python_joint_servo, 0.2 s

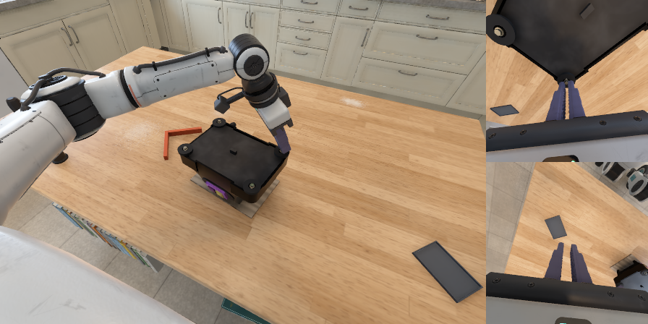R joints 76 67 -48 123 93 -105 33, 406 -288 288, 24 9 -97, -35 94 0, 16. L joints 75 36 -72 87 77 -75 2, 585 123 151, 27 -29 -92, 72 69 -1, 7. Torso joints 352. Base. Head 25 47. Camera 142 33 561, 62 29 -73, 42 -91 0
right.servo_j([1.327, 1.175, -0.835, 2.150, 1.623, -1.832, 0.580])
right.gripper.move(0.016)
left.servo_j([1.302, 0.629, -1.259, 1.524, 1.339, -1.303, 0.041])
left.gripper.move(0.007)
torso.move(0.352)
base.move(0.000, 0.000, 0.000)
head.move(0.435, 0.821)

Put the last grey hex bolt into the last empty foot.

left.servo_j([1.301, 0.630, -1.260, 1.524, 1.338, -1.302, 0.040])
left.gripper.move(0.017)
